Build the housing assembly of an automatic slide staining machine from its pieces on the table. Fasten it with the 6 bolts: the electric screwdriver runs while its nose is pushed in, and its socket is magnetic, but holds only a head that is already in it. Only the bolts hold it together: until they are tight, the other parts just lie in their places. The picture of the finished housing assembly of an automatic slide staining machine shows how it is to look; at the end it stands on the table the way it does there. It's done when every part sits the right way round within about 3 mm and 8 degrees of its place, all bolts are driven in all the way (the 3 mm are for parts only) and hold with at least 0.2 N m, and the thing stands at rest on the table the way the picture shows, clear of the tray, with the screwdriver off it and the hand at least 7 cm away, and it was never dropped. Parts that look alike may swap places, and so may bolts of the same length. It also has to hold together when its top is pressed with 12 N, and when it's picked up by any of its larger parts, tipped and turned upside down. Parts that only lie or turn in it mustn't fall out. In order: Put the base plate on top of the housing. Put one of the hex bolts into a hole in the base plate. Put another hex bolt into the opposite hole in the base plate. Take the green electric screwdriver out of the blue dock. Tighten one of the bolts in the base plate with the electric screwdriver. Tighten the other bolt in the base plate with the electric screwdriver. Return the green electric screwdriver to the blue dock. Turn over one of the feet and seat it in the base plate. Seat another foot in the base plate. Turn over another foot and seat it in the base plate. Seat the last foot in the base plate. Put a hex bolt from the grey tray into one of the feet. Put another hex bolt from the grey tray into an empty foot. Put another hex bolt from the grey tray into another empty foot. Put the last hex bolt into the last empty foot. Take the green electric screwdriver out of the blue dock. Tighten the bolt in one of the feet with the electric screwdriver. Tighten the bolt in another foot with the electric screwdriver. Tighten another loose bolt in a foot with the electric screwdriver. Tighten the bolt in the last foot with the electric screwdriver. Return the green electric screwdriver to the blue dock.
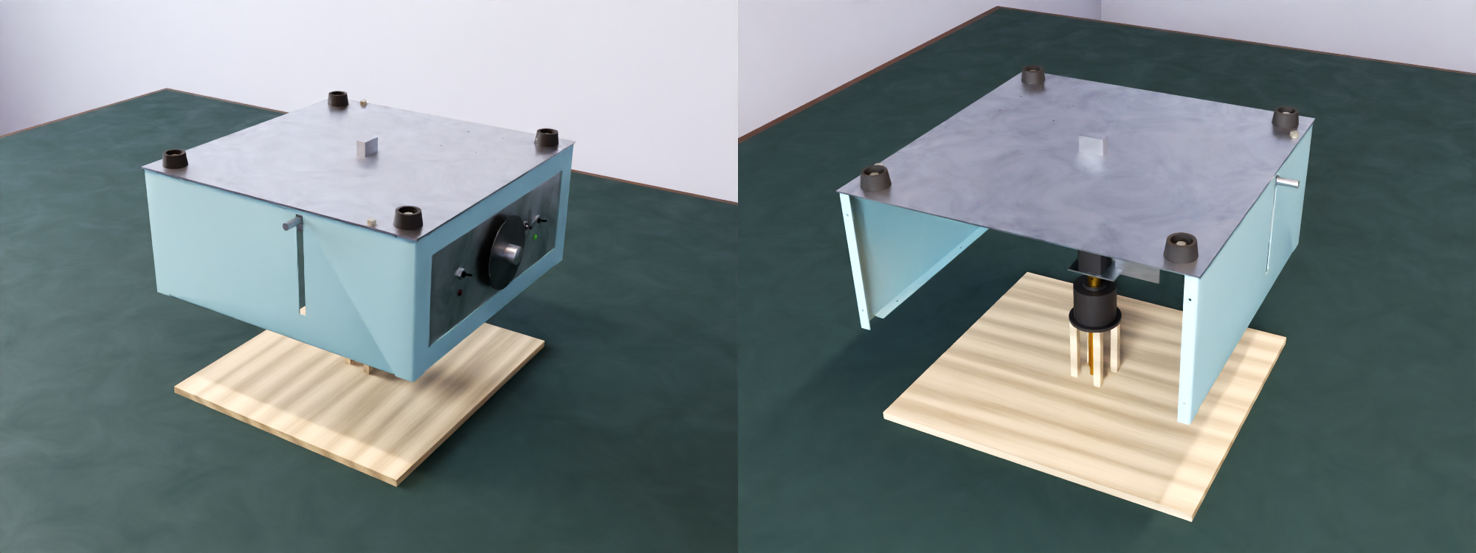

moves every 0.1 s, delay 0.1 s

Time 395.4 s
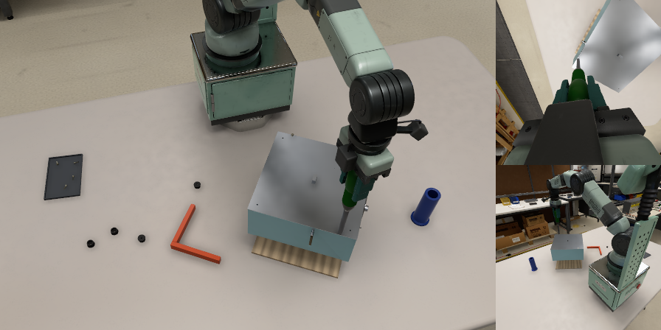C552 R552682380500600500461500592034e526618458

R500499500
R500498500
hold
hold
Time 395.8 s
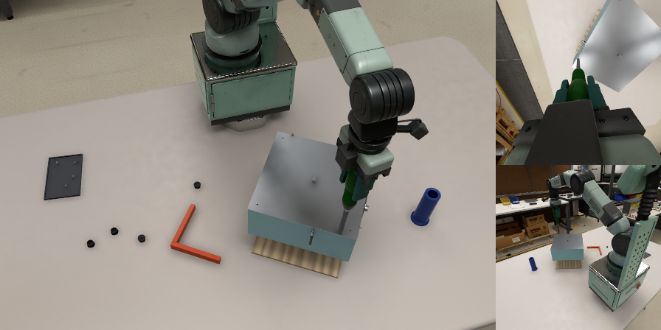C552 R552682380500600500461500592034e526617458

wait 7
R500501500
R500503500
R500504500
R500505500
hold
hold
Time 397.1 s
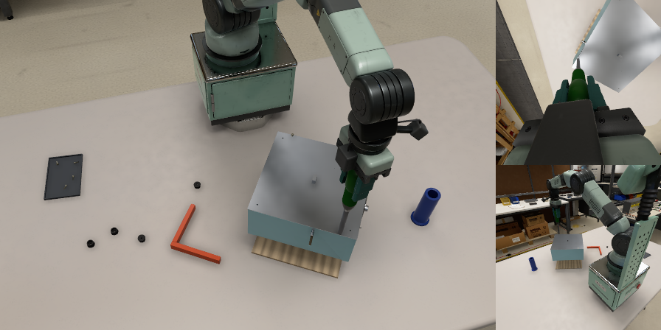C552 R552682380500600500461500592034e526617458

hold
R501504500
hold
R500504500
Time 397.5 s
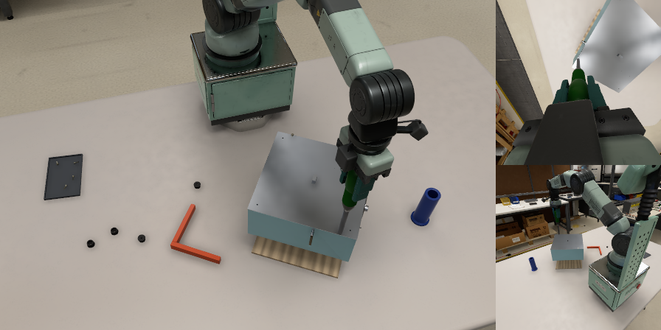C552 R552682380500600500461500592034e526617458

hold
hold
R500504500
hold
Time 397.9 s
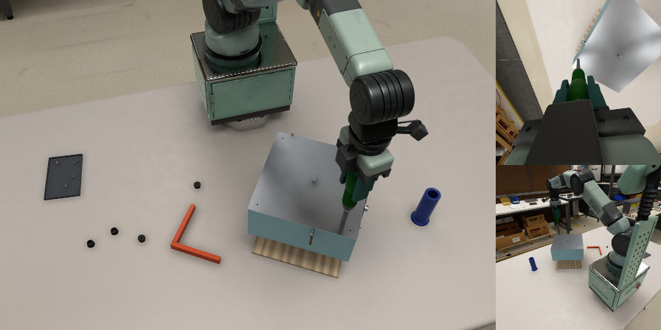C552 R552682380500600500461500592034e526617458

hold
hold
hold
R500504500
